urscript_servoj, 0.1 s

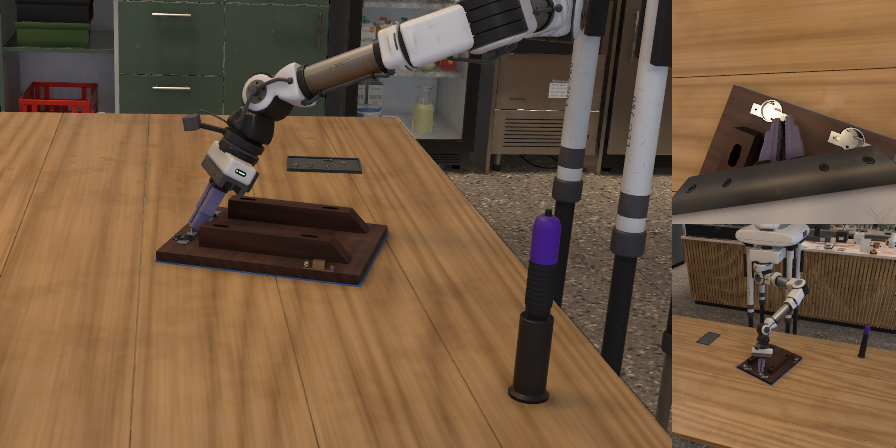R joints -62 96 114 94 110 45 125, 845 194 37, 47 8 -88, 20 -98 2, 6. Torso joints 637. Base. Camera 886 1872 591, -14 -94 -31, -99 14 5
servoj([-1.0883, 1.6756, 1.9974, 1.6325, 1.9231, 0.7885, 2.1760])
rq_move(241)
set_torso([0.637])
set_base([0.000, 0.000, 0.0000])

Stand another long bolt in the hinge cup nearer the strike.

servoj([-1.0884, 1.6735, 1.9991, 1.6328, 1.9286, 0.7864, 2.1726])
rq_move(255)
set_base([0.000, 0.000, 0.0004])
